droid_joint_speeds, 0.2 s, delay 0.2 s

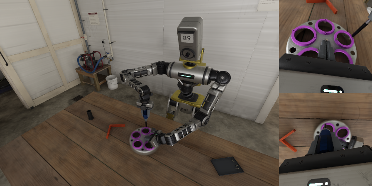R joints 81 51 -85 118 84 -91 53, 381 -181 170, 1 0 -100, -25 97 0, 33. L joints 31 -9 -22 61 60 -73 104, 476 -124 49, -3 -85 -52, -100 4 -1, 2. Torso joints 411. Base. Camera 1021 246 854, -68 -50 -54, -55 83 -7

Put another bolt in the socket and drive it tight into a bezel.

[-0.01, 0.02, 0.00, 0.01, -0.01, 0.01, -0.01, 0.79, 0.00, 0.00, 0.00, 0.00, 0.00, 0.00, 0.00, 1.00, 0.000, 0.000, 0.000, 0.00]
